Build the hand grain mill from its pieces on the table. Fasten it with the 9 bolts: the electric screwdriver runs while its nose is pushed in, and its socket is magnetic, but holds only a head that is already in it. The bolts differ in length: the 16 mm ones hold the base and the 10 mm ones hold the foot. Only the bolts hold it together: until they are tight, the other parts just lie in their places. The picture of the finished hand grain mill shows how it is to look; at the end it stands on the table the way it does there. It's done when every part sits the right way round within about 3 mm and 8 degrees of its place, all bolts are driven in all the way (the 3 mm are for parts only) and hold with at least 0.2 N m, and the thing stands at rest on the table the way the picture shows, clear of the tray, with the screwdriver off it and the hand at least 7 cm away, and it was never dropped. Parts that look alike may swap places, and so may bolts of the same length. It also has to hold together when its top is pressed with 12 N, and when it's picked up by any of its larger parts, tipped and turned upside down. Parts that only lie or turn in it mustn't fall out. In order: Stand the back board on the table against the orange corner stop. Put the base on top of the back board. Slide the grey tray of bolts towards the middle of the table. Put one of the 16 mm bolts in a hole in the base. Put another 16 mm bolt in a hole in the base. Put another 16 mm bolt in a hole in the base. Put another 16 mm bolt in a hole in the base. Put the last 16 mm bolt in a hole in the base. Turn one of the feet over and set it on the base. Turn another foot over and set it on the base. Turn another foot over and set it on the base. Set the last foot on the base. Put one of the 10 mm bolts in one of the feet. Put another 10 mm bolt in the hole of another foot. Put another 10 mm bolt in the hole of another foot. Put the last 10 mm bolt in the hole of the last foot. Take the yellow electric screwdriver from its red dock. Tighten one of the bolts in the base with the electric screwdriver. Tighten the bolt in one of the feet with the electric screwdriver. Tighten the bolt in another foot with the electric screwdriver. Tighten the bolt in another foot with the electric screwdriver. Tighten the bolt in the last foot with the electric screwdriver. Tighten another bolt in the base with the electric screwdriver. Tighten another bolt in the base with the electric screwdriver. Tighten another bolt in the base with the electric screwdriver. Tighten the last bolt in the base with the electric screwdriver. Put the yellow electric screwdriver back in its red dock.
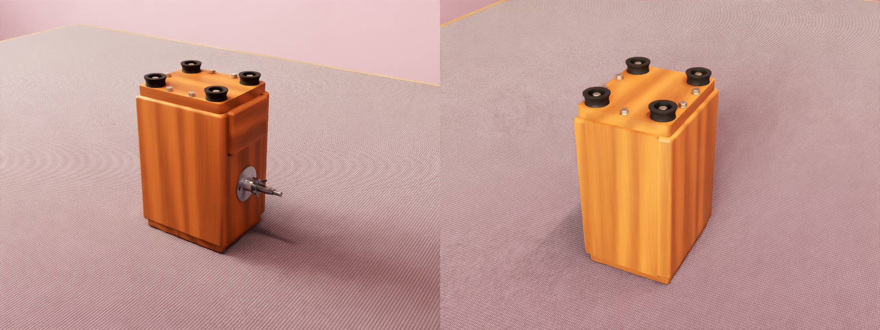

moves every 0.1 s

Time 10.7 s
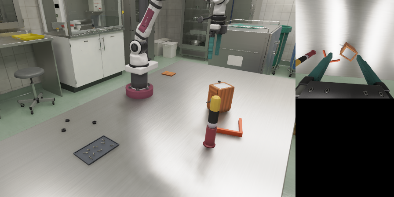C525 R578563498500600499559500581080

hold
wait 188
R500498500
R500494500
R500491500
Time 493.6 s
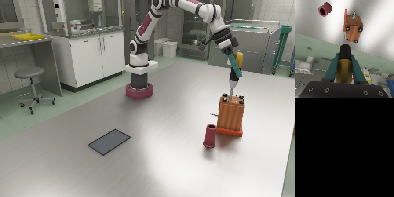C525 R589567443549585481535501594033

hold
hold
hold
hold
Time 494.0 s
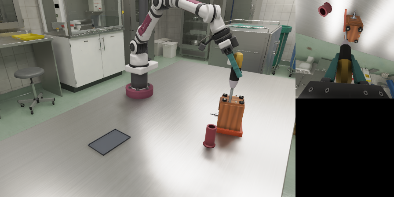C525 R589567443549585481535501594033

hold
hold
hold
R501508499
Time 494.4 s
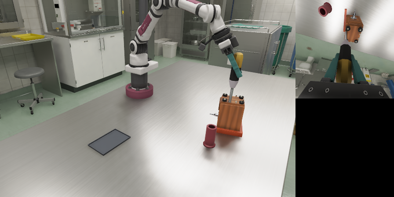C525 R589567443549585481535501594033

R500506499
R499503500
R499499500
R499497500
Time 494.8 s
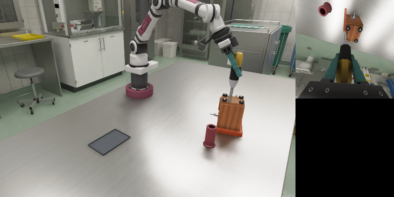C525 R589566443550585481535500594033

R500498500
R500498500
R500497500
R499495500
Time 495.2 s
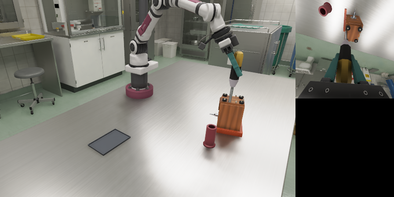C525 R589565443549585481535500594033

R499492500
R499492500
R500493499
R499492500
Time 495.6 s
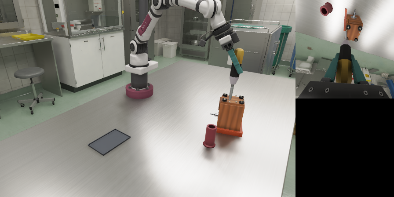C525 R588563443549585481535501594033

R498490501
R495489503
R491490506
R491493507
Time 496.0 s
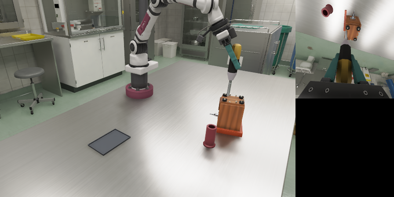C525 R586558444549585481535501594033

R494495505
R497497503
hold
hold
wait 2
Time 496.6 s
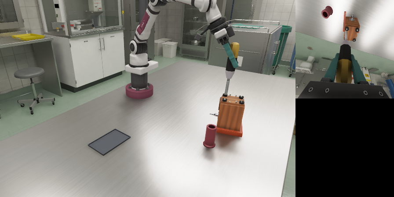C525 R585558445549585481535501594033

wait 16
R499502500
R499505500
R500507501
R500507501
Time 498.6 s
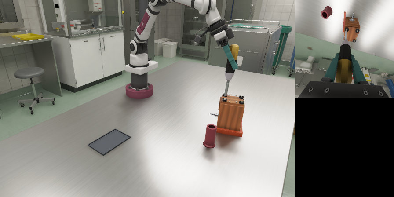C525 R585560446549585481535500594033

R500506501
R500504500
R500503500
R499502500
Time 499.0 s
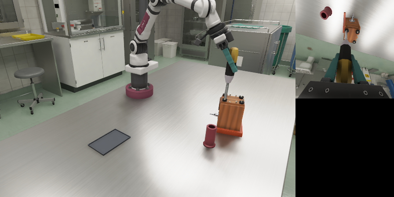C525 R585563446549585481535500594033

R499502500
R500502500
R500501501
hold
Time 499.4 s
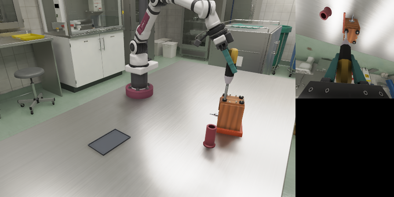C525 R585563446549585481535500594033

R499501502
hold
hold
R500499501
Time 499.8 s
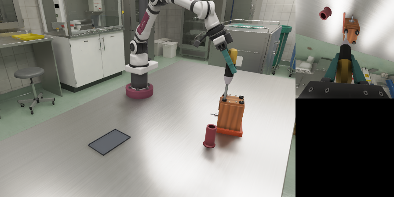C525 R584564446549585481535501594033

R500499500
hold
hold
R500500500
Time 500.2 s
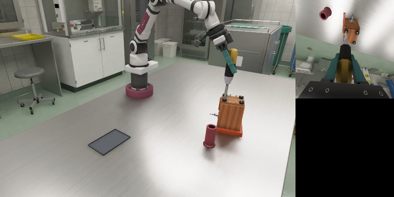C525 R584564446549585481535501594033

hold
R500501500
R500502500
R500504499
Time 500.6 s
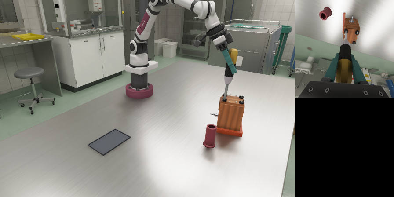C525 R585564446549585481535501594033

R501505500
R501504500
R500504500
hold
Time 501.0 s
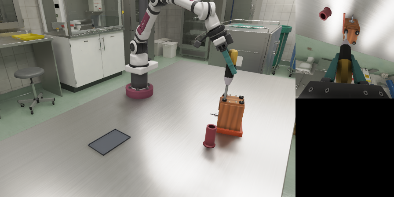C525 R585565446549585481535501594033

hold
hold
R501501500
R500499500
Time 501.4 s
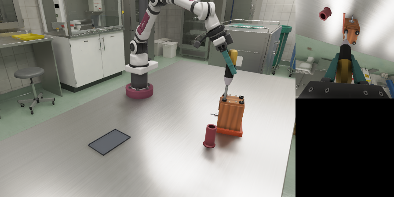C525 R585564446549585481535501594033

R500498500
R500498500
hold
hold
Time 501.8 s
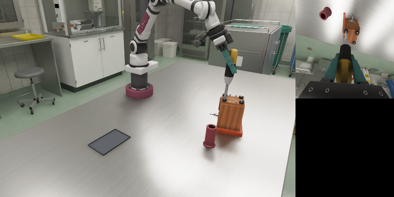C525 R585564446549585481535501594033

hold
hold
hold
hold
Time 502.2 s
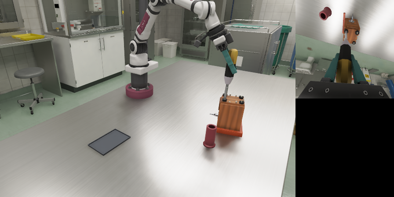C525 R585564446549585481535501594033

hold
hold
hold
hold
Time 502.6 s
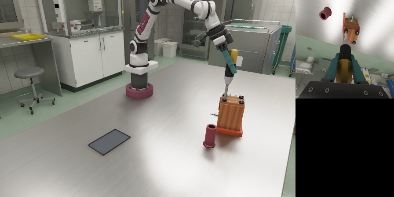C525 R585564446549585481535501594033

hold
hold
hold
hold
